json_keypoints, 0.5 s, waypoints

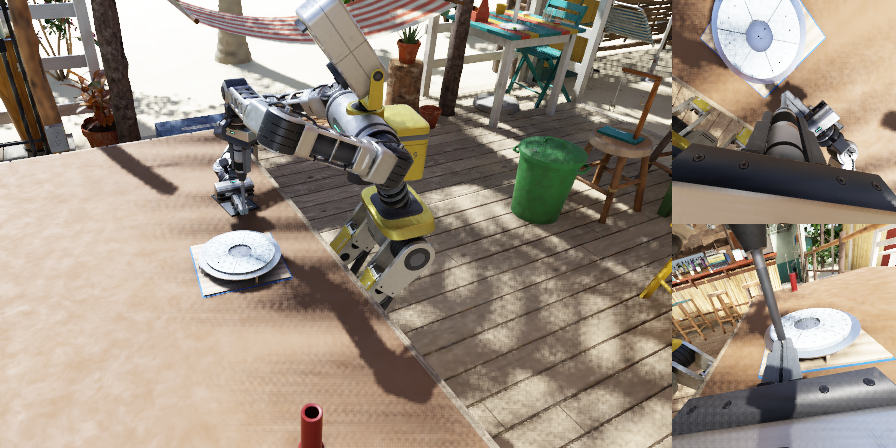R 380 -34 79, -14 98 -13, 99 14 0, 2. L 378 -25 224, 0 0 -100, 62 -78 0, 33. Base. Camera 498 1232 873, -25 -79 -55, -96 28 4
{"right": {"points": [396.9, -151.9, 94.6, 369.1, -35.6, 79.5, 390.5, -32.5, 79.4]}, "left": {"points": [378.1, -25.3, 344.4, 394.8, -45.6, 224.3, 361.8, -3.9, 224.5]}, "base": [0.0, 0.0, 0.000]}

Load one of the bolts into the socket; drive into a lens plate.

{"right": {"points": [396.8, -152.1, 94.3, 361.6, -36.8, 80.1, 397.9, -31.5, 80.0]}, "left": {"points": [377.9, -25.0, 343.0, 391.6, -42.1, 223.1, 364.8, -8.2, 223.0]}}
